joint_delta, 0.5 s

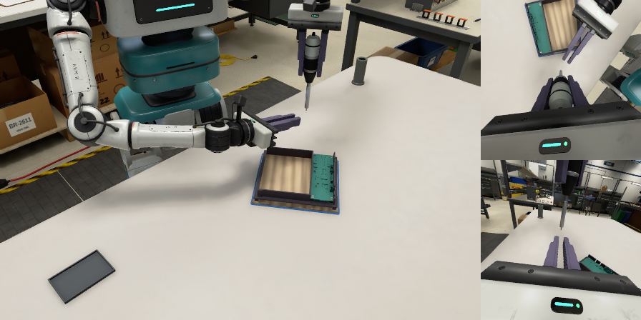R joints 45 11 -79 81 -56 32 -83, 347 242 111, -18 97 -19, 98 18 0, 12. L joints 83 71 -64 129 100 -106 20, 336 292 243, 1 -1 -100, -63 -78 0, 37. Torso joints 354. Base. Camera 1157 -319 718, -71 35 -61, 45 89 -1

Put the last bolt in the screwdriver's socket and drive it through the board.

R779400341349403597746497 L474449482437445514373484 B500500500
